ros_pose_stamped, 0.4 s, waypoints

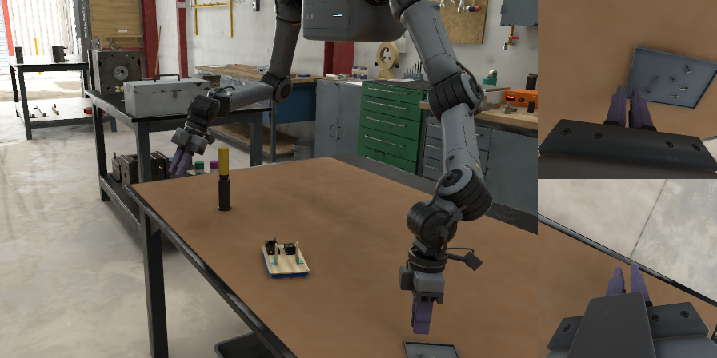R 474 -199 171, 49 5 -87, 56 -78 27, 14. L 278 624 47, 0 0 -100, 57 82 0, 11. Base. Camera 944 1218 594, -47 -84 -29, -87 49 1
right_pose: {position: {x: 0.4735, y: -0.1990, z: 0.1711}, orientation: {x: 0.912, y: 0.323, z: 0.248, w: 0.060}}
right_gripper: {position: 0.0142}
left_pose: {position: {x: 0.2781, y: 0.6238, z: 0.0467}, orientation: {x: 0.301, y: 0.953, z: 0.002, w: 0.001}}
left_gripper: {position: 0.0114}
base: {forward: 0.0000, left: 0.0000, turn_left: 0.000}

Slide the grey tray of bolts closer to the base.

right_pose: {position: {x: 0.4735, y: -0.1989, z: 0.1711}, orientation: {x: 0.912, y: 0.323, z: 0.248, w: 0.060}}
left_pose: {position: {x: 0.2783, y: 0.6243, z: 0.0159}, orientation: {x: 0.302, y: 0.953, z: 0.002, w: 0.001}}
left_gripper: {position: 0.0121}
base: {forward: 0.0001, left: 0.0002, turn_left: 0.000}
